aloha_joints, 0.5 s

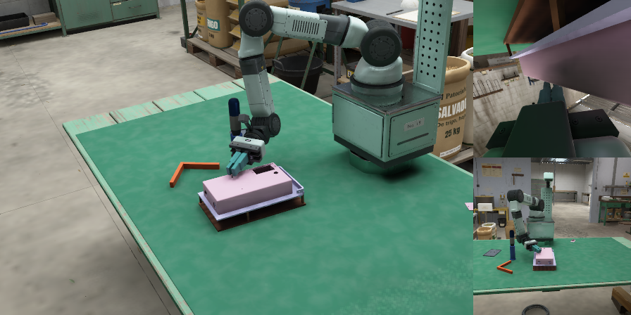R joints 31 69 8 119 121 76 -12, 498 -50 107, 82 54 -20, -55 83 -1, 6. Camera 1069 1182 854, -38 -80 -46, -88 46 -8
[0.549, 1.206, 0.135, 2.086, 2.110, 1.329, -0.205, 0.06]

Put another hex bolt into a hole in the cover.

[0.549, 1.216, 0.134, 2.079, 2.109, 1.330, -0.207, 0.00]
